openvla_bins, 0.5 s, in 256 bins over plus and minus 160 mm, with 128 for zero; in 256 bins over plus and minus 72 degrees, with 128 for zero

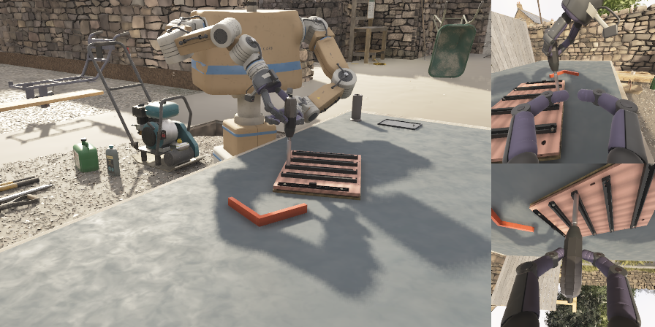R 116 -125 1203, 51 83 -23, 67 -22 71, 22, tips 0 -21 146, 0 18 144. L 108 -123 1353, -31 31 -90, -95 -9 29, 12, tips 0 14 130, 0 -14 130. Base. Camera 1196, 0 -95 -33

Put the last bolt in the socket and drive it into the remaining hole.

128 126 128 127 130 128 14 128 128 128 128 128 128 128 128 128 128 128 128 24 128 128 128 128 128 128 128 128 128
